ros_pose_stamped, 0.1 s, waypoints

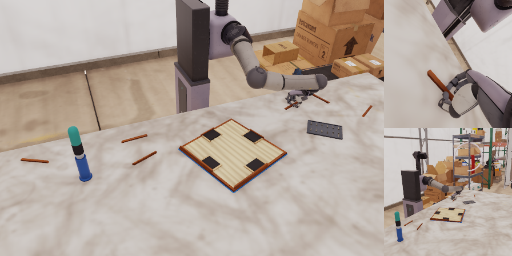R 261 -398 -4, 0 1 -100, -28 96 1, 1, tips 15 30 89, 15 49 90, 5 37 53, -9 36 47. Base. Camera -692 -1482 914, 29 74 -61, 93 -37 0
pose: {position: {x: 0.2614, y: -0.3977, z: -0.0040}, orientation: {x: -0.143, y: 0.990, z: 0.004, w: 0.001}}
gripper: {position: 0.0006}
thumb: {thumb_x: 0.0148, thumb_y: 0.0300, thumb_z: 0.0893}
index: {index_x: 0.0154, index_y: 0.0491, index_z: 0.0902}
middle: {middle_x: 0.0052, middle_y: 0.0374, middle_z: 0.0530}
ring: {ring_x: -0.0086, ring_y: 0.0359, ring_z: 0.0471}
base: {forward: 0.0000, left: 0.0000, turn_left: 0.000}

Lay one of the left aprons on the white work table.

pose: {position: {x: 0.2619, y: -0.3979, z: 0.0110}, orientation: {x: -0.149, y: 0.989, z: 0.009, w: 0.001}}
gripper: {position: 0.0000}
thumb: {thumb_x: 0.0148, thumb_y: 0.0362, thumb_z: 0.0876}
index: {index_x: 0.0163, index_y: 0.0432, index_z: 0.0887}
middle: {middle_x: 0.0052, middle_y: 0.0373, middle_z: 0.0531}
ring: {ring_x: -0.0086, ring_y: 0.0360, ring_z: 0.0471}
base: {forward: -0.0001, left: 0.0001, turn_left: 0.000}
